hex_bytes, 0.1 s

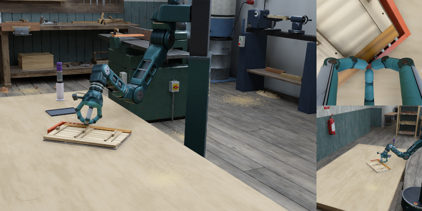R -304 569 1791, -29 96 1, -11 -5 99, 12, tips 0 -14 137, 12 7 136, -13 7 137. Base. Camera 593, 1 26 97, 100 -3 0

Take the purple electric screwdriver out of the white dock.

7D9828785800800800E788008197F37F37F380081D7EC7F0800800800
